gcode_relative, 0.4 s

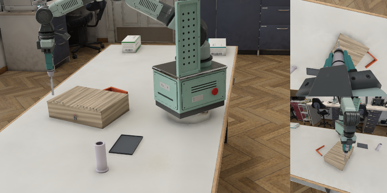R 340 509 263, 3 3 -100, 91 -42 1, 32. Camera -1368 1002 772, 81 -46 -37, -51 -86 -5

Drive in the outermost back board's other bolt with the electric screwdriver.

G91 G1 X-6.8 Y-7.4 Z-21.0 A2.7 B-2.2 C0.1 S0.2
